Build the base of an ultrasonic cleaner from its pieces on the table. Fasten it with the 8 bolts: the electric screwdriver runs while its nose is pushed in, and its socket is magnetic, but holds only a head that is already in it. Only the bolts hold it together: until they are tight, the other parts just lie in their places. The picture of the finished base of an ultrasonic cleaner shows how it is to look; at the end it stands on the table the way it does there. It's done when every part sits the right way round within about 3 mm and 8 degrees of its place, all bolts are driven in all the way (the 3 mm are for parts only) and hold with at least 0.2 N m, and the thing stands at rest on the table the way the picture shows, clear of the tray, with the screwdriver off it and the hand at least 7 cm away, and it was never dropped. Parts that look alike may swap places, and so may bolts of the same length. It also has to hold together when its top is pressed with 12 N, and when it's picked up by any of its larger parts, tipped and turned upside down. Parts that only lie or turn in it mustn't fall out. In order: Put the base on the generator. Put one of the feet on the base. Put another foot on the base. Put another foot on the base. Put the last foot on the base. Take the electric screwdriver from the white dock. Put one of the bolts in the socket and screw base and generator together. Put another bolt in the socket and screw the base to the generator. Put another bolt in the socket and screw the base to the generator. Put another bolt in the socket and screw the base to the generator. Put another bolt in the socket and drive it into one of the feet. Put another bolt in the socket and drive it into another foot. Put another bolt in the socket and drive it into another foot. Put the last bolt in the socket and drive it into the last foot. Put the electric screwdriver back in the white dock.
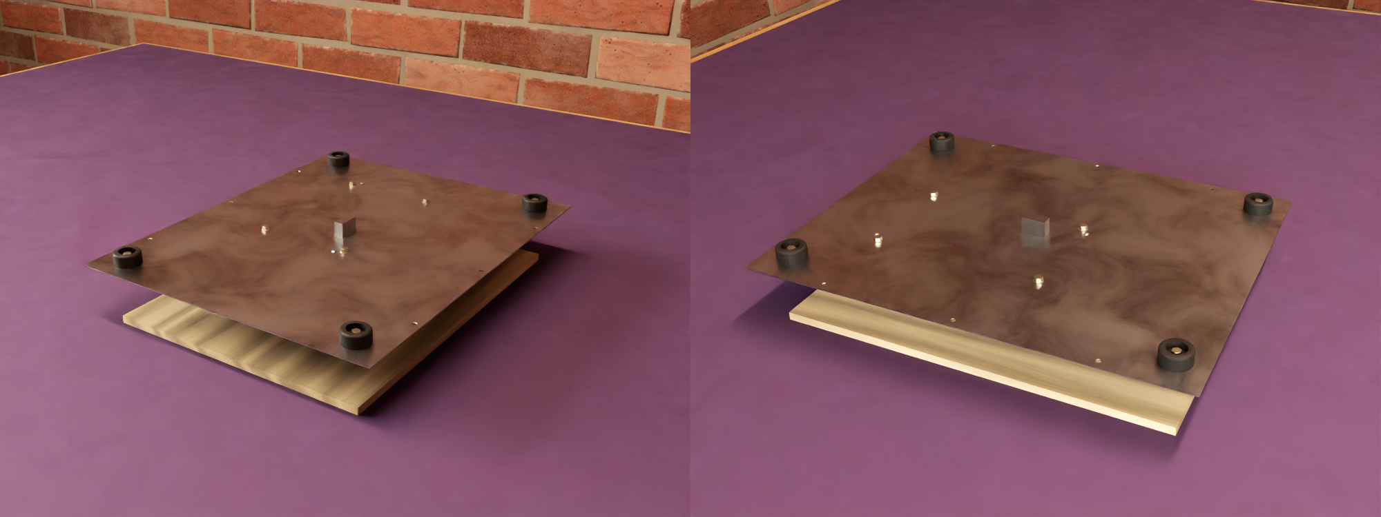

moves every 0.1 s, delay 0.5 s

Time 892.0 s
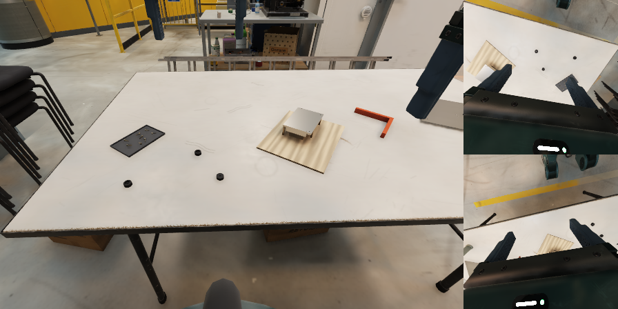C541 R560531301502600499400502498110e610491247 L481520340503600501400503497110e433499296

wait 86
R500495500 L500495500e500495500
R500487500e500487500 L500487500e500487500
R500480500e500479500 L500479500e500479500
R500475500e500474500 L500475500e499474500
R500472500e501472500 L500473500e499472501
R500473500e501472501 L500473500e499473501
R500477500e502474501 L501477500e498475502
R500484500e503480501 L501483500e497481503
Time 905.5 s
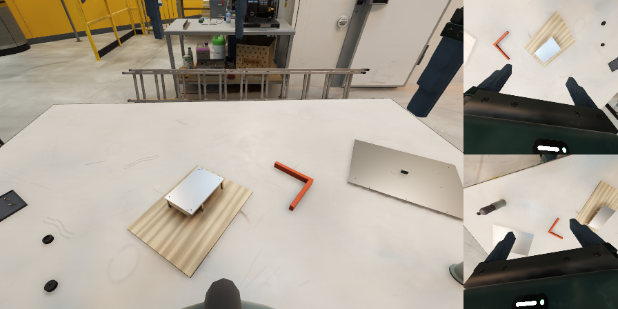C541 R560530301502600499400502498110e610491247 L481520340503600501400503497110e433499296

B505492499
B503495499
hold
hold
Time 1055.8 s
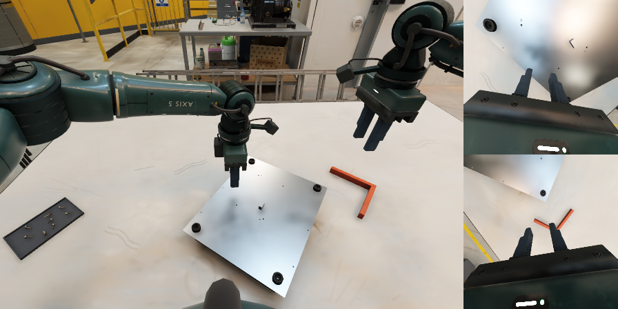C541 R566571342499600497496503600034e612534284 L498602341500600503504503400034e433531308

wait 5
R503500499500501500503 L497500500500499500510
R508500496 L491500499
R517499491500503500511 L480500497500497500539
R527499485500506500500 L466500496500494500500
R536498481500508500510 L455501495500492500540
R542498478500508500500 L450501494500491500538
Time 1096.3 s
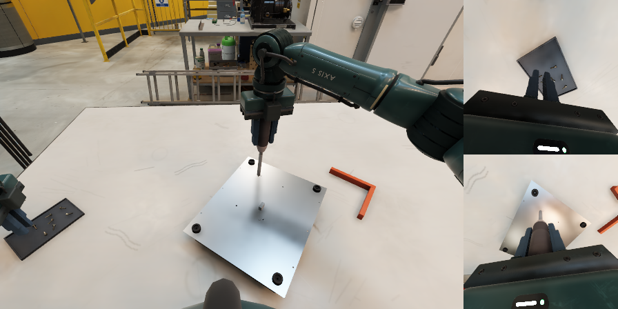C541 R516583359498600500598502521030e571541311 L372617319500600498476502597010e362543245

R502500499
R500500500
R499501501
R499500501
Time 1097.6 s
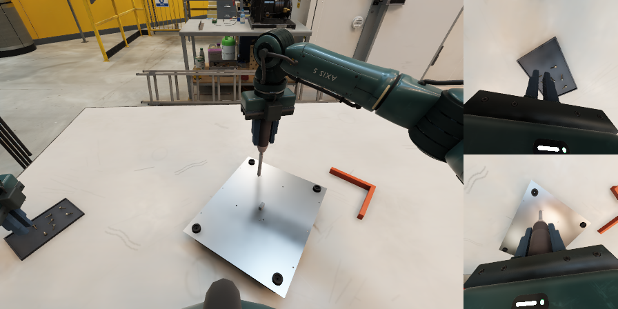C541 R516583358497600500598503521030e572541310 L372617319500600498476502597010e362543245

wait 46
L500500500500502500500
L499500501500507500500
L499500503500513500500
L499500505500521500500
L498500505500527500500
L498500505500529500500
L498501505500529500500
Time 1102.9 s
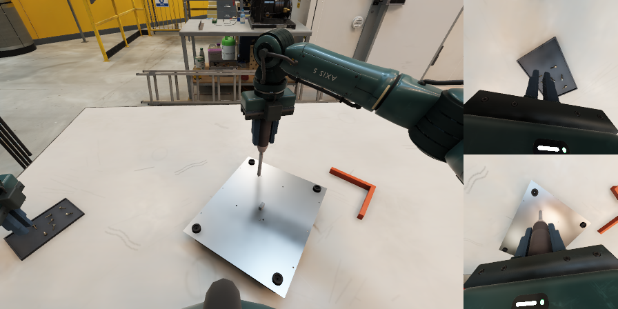C541 R516583358497600500598503521030e572541310 L372617319500600498478502598010e362543245

L498501505500530500500
L498500506500528500500
L499500505500522500500
L499500503500514500500
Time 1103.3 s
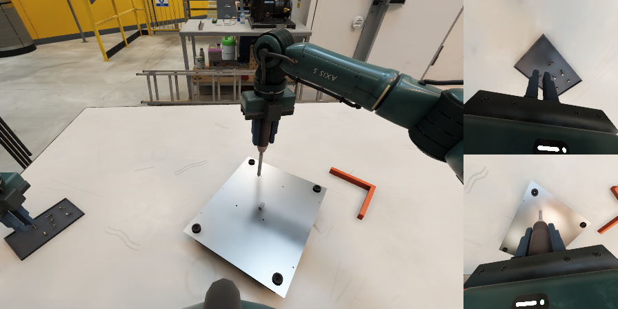C541 R516583358497600500598503521030e572541310 L372617322500600498511502599010e362544247

L499500501500507500500
hold
hold
hold
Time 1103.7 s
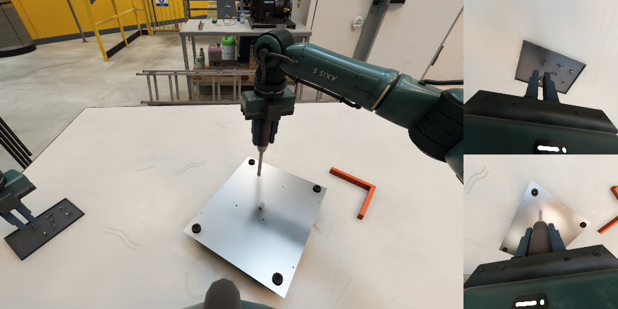C541 R516583358497600500598503521030e572541310 L373617324499600498551502586010e363544249

hold
hold
hold
hold
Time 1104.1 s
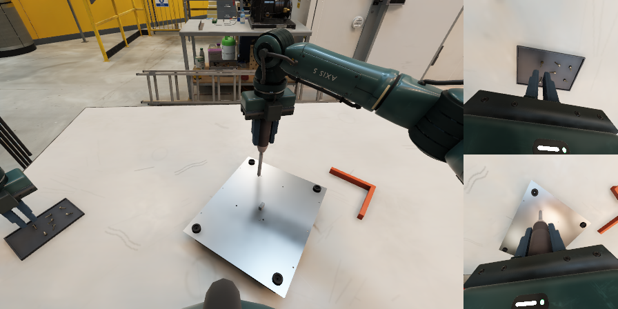C541 R516583358497600500598503521030e572541310 L372617324499600498559502581010e363544249

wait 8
L500501500
R500501500 L500504500500501500500
R500502500 L499509500500502500500
R500503499 L499513500500503500500
R500504499 L499516501500503500500
R500505500 L499515501500502500500
R500505500 L499512500
L500507500
L500504500
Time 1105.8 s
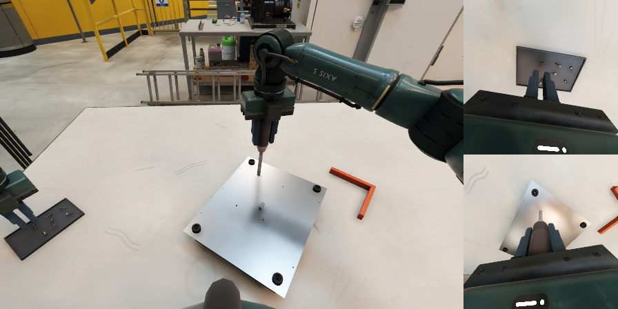C541 R516583359497600500598503521030e572541310 L372620324499600498560502580010e363545250

R500504500
L499501500500500500490
R500505500
hold
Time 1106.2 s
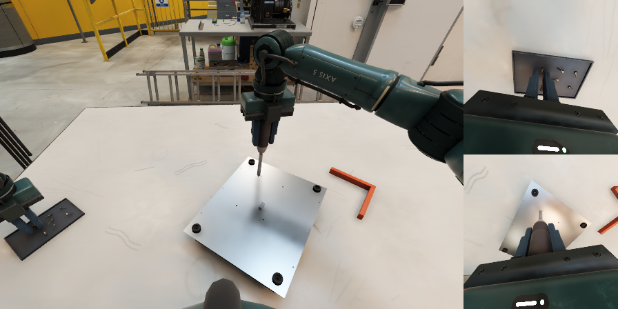C541 R516584359497600501598503521030e572541310 L372626324499600498562502578010e363546252

hold
hold
hold
hold
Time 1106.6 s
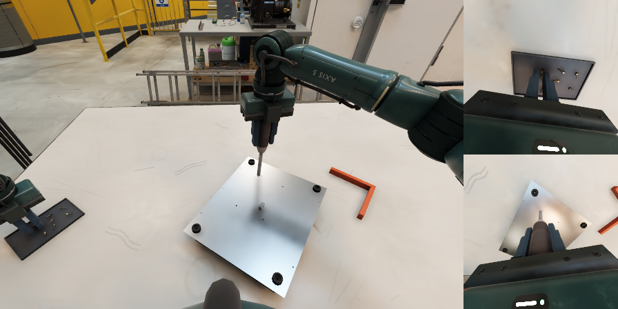C541 R516584359497600501598503521030e572542311 L372626324498600498562502578003e363546252

hold
hold
R500504500
hold
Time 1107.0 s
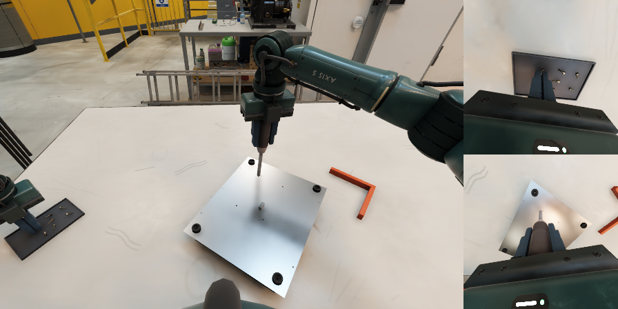C541 R516584359497600501598503521030e572542311 L372626324498600498562502578002e363546252

L501497500
R500504500 L501492500
L500484500
L500481501
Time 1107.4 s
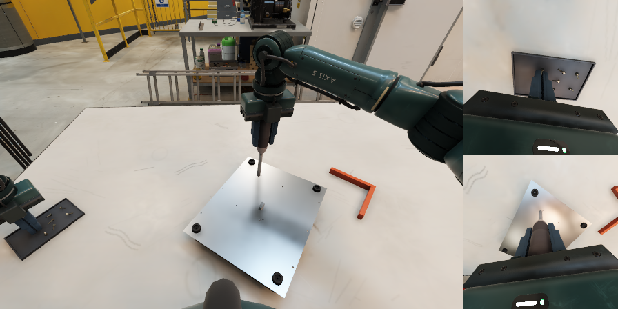C541 R516584359497600500598503521030e572542311 L372626324498600498562502578002e363546252

R500504500 L500484501
R500505500 L500489500
hold
hold
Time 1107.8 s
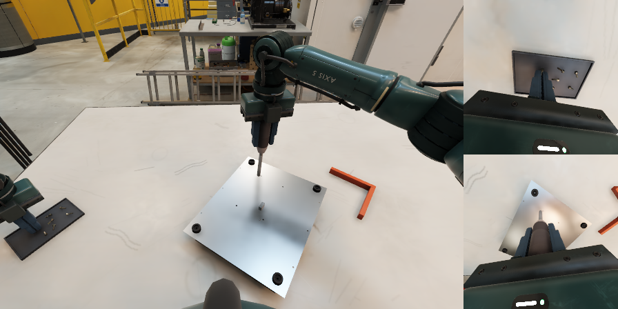C541 R516584359497600500598503521030e572542310 L372624324498600498562502578002e363545250

hold
hold
hold
hold
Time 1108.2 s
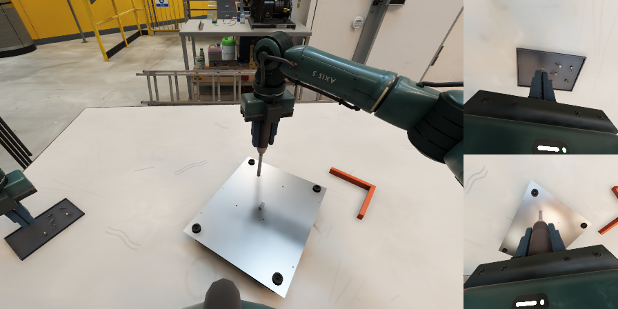C541 R516584359497600500598503521030e572542310 L372617324499600498562502578002e363544249

hold
R500504499
hold
R501504500
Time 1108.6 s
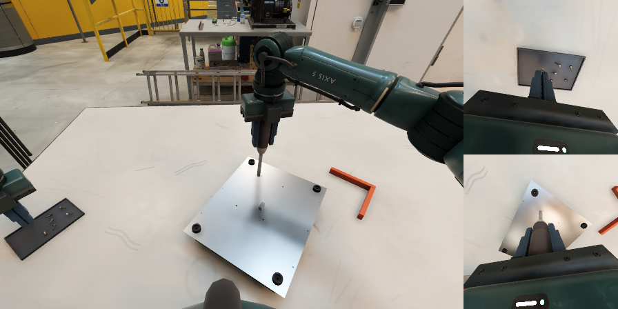C541 R516584359497600500598503521030e572542310 L372617324499600498562502578002e363544249

R501504500
hold
hold
R500504500
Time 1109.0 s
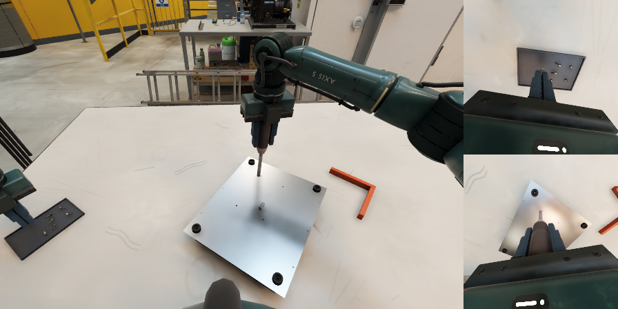C541 R516585359497600501598502521030e572542310 L372617324499600498562502578002e363544249

R500505500
hold
hold
hold
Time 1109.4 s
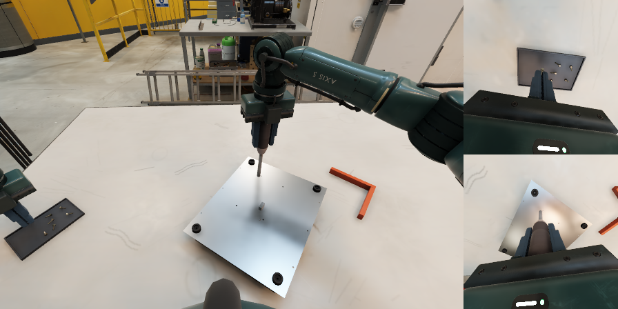C541 R516585359497600500598503521030e572542310 L372617324499600498562502578002e363544249

hold
hold
hold
hold
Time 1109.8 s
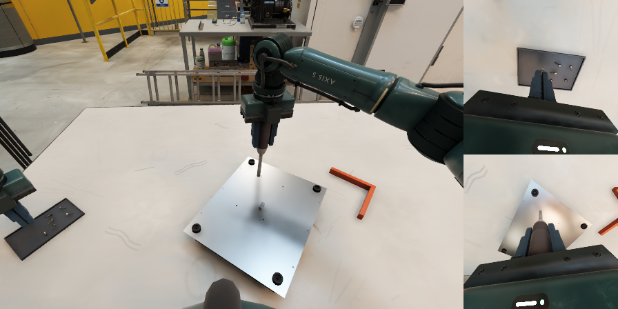C541 R516585359497600500598503522030e572542310 L372617324499600498562502578002e363544249

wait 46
R500503499 L503499499500504500500
R500501499 L508497497500510500500
R500498500 L514494494500518500500
R500495500 L520493491500525500500
R500491500 L523492489500528500500
R500483499 L524492488501529500500
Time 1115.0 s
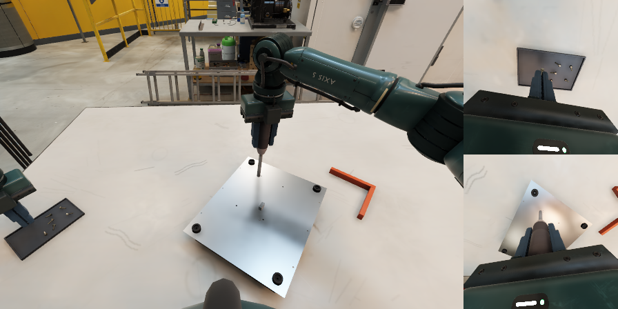C541 R516585359497600500598503521030e572542310 L372617324499600498563502578002e363544249

R495481494500500501500 L524494488502530500500
R489484485500500503500 L525496489502530500500
R480487474500500505500 L524496490503529500500
R473490464500500508500 L524496490505529499500
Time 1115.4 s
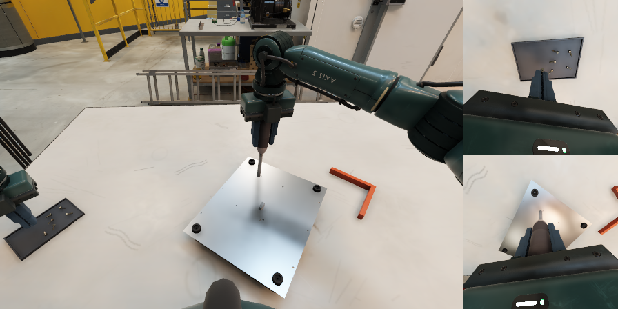C541 R516584358497600500598503521030e572541310 L380615321498600499583502556002e362544246

R469494458499500509500 L524497491508528498500
R468495457499500509500 L524497492510527497500
R466495457499500509500 L525497493512526496500
R466495457499500509500 L525497493514525494500
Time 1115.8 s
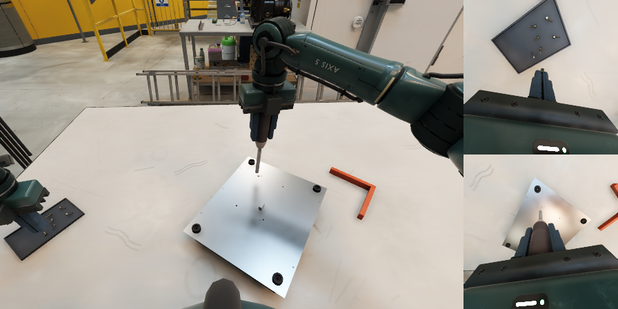C541 R513577354494600500598506521030e573539310 L391612315498600503599502514002e361543243

R466495457499500510500 L524496493514525492500
R467495457499500510500 L524496492514525491500
R467495458500500509500 L524495492513525490500e501502477
R466494457500500509500 L525495491512525489500
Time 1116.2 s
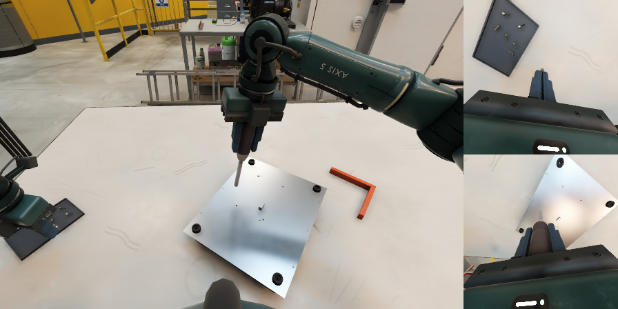C541 R500574336482598500596518521030e574542310 L402610310504599516596500472002e361543235

R468495460499500509500 L525495491511524488500
R471497464499500508500 L526495491510524487500
R478503474500500506500 L527497491509523488500
R487507488 L527498493508521489500
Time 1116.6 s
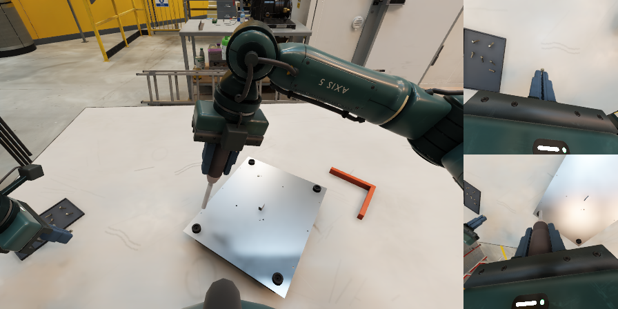C541 R485572318468595499593532520030e570544311 L412608306524592531579500439002e361542225

R495506497 L530499494506519489500
L532500496504517490500
L533501497503514491500e499502526
L534501498502512492500
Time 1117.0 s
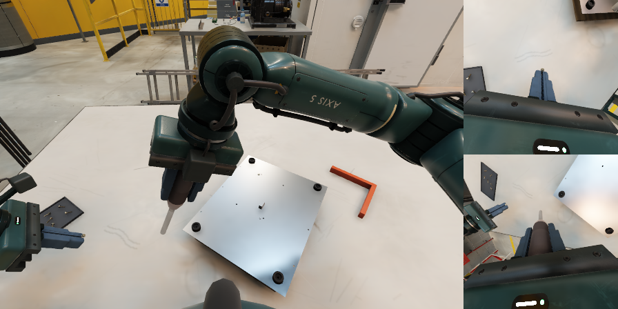C541 R472570301457590499588542520030e563545312 L423605301551580531553500415002e361541222

L534502499502512493500e501501532
L533503499502512493500
R500500500 L528502499501509494500e504502528
L521501498501506496500
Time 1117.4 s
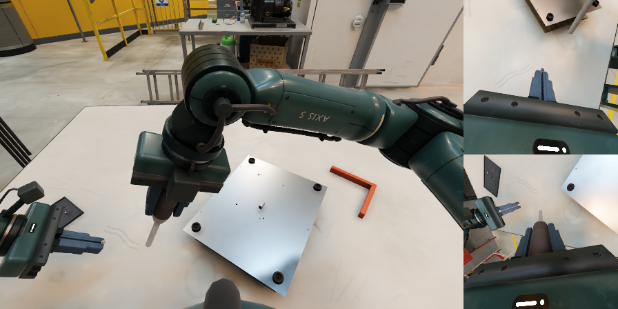C541 R470572299456590499588544520030e562545312 L435605298570569521528501404002e361542230

L511500499501504497500
L504501500
hold
hold
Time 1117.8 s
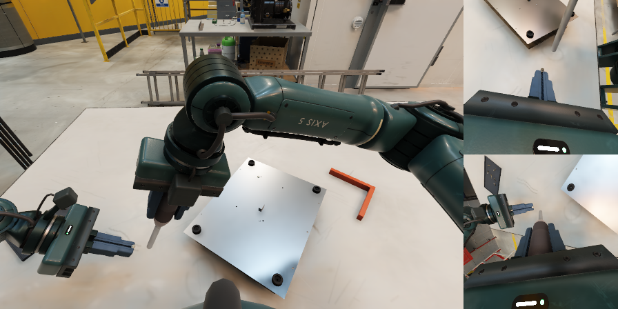C541 R470575300456590499588544520030e562547312 L449608298579560509511501401002e362546244

hold
hold
hold
hold
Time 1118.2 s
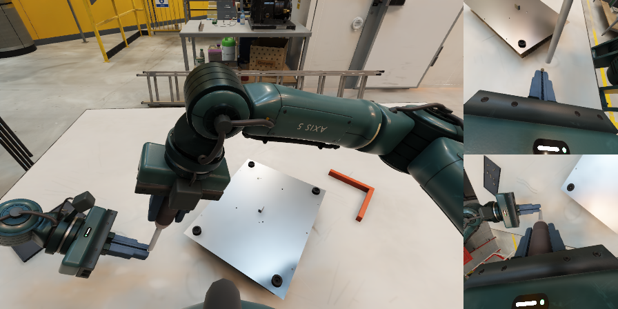C541 R470576300456590499588544520030e562548312 L453610297582557506506502400002e362548247

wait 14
R500500500
R499502501
R498504502
R497504503
R497504503
R498505502 L500499500
R498505500
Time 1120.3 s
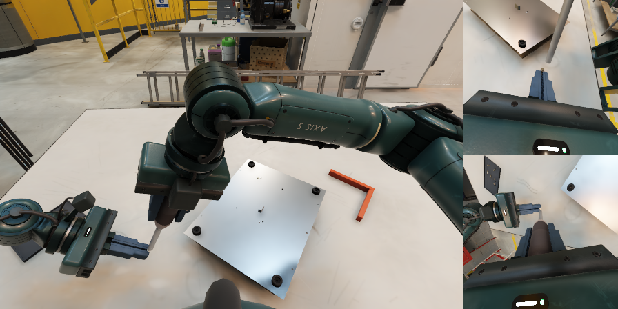C541 R470576300456590499588543520030e562548312 L453610297582557506506502400002e362548247

R498504499
R498504499
R498505500
R497506500
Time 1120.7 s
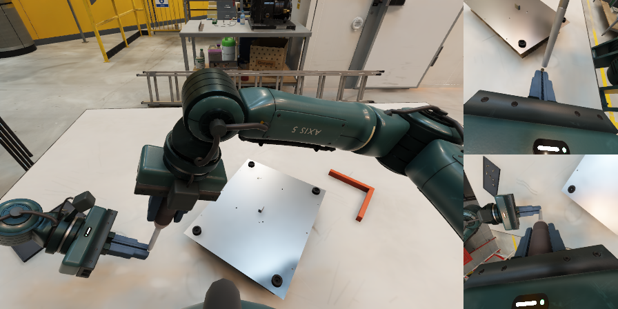C541 R468579301456590499588543520030e562549312 L453609297582557506506501400002e362548247

R497507500
R497507499
hold
hold
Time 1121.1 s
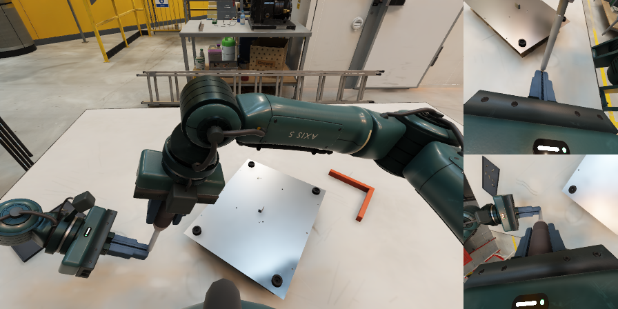C541 R468580301456590499588544520030e561550312 L453610297581558506506501400002e362548247

hold
hold
R501500500
R502498500
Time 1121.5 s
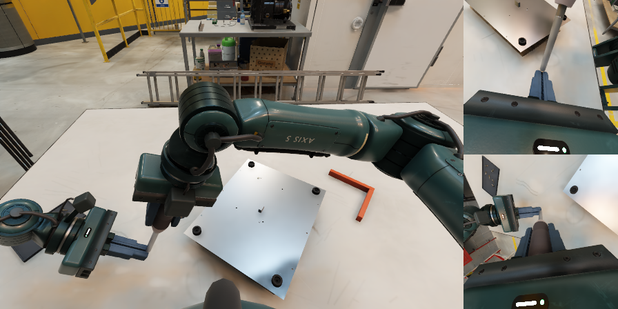C541 R467582301456590499588544520030e561551312 L452610297581558506506501400001e362548247

R501498500
R501499499
hold
hold
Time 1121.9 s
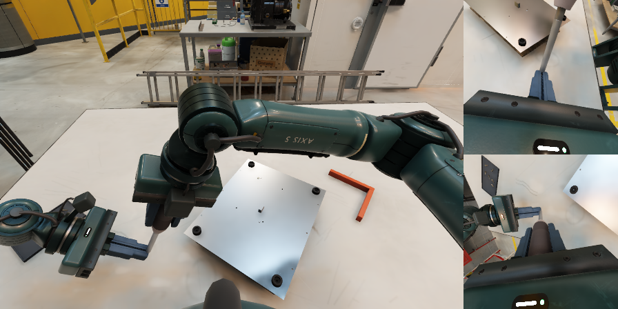C541 R467581301456590499588544521030e561551312 L453610297581558506506501400002e362548247

R500500500499499500500
hold
hold
hold
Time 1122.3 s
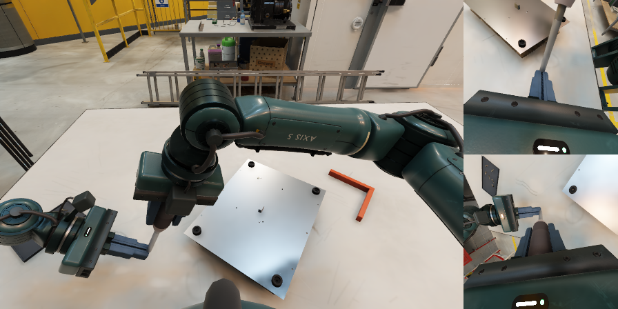C541 R468581301456590500588544520030e561550312 L453609297582557506506502400002e362548247

hold
hold
hold
hold
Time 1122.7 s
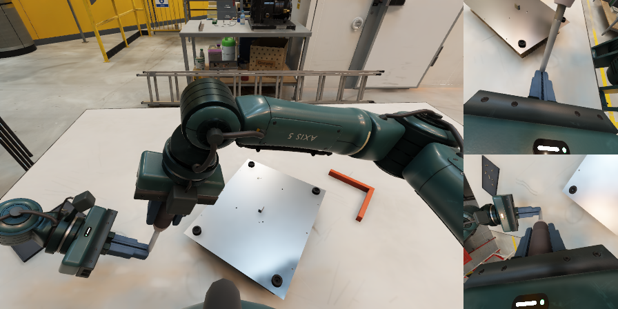C541 R468581301456590499588544521030e561550312 L453609297582557506506502400002e362548247

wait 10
L501500500500500500514
L501500500500500500512
hold
hold
hold
hold
L498500500
L493498500
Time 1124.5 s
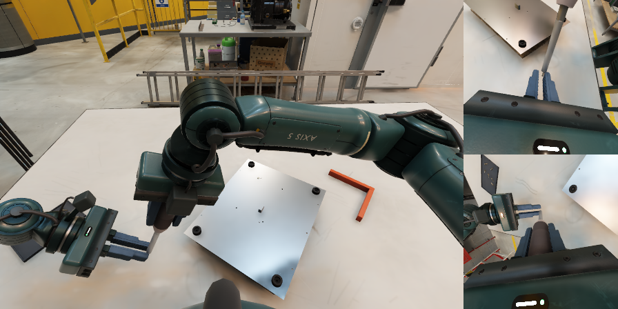C541 R468581301456590498588544521030e561550312 L453609297582557506506502400014e362548247

R501498500 L485496499500500502500
R503494500 L472496498500502506500
R510491503500500499500 L461496498500504511503
R525492510500500494500 L452499498500506516500
R538494516500500490500 L447502500501507519496
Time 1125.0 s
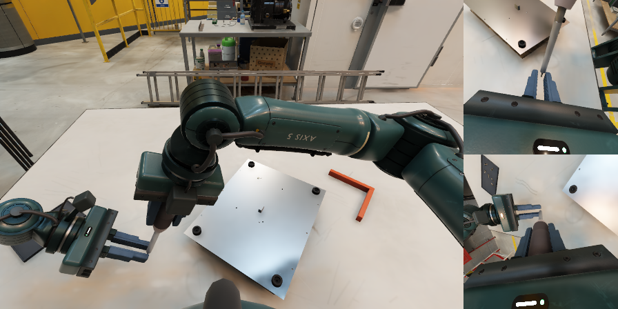C541 R468581301456590498588544521030e561551312 L453609297582557506506502400014e362548246

R546495521501500488500 L446504505501508520500
R549496523501500487500 L447505511501508521500
R550497524501500487500 L448507517502508521500
R550498523501500487500 L449507521503508521500
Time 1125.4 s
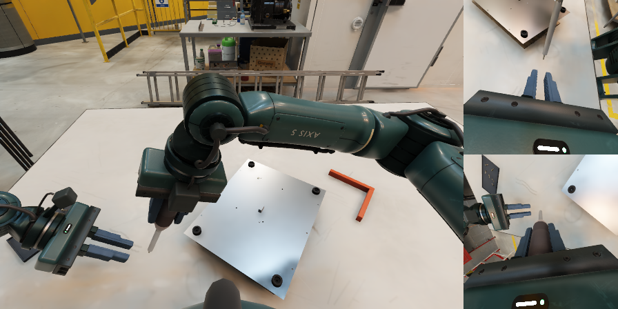C541 R471578302457590498588542521030e565548312 L439608297575566503502502400017e361545238

R550498523500500486500 L449507523503508521500
R547499521500500487500e521484491 L449507523504507521500
R537504516500500490500e518484492 L449506524504508521500e502498515
R525508512501500493500 L450506524505508520500
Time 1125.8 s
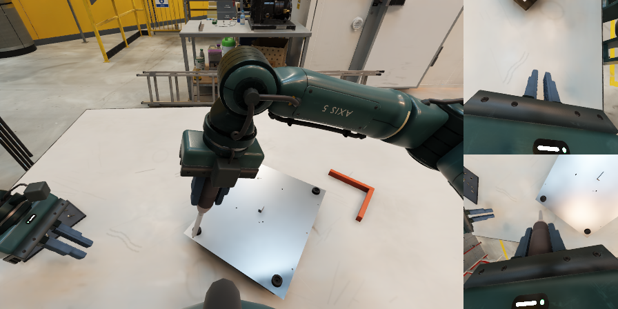C541 R491577311474597499594525521030e576543309 L416609300552585498490503401013e361544238

R513512506 L456509521505507517500
R504512501 L466514515503505513500
R500505500 L481513508502503508500
L494512503
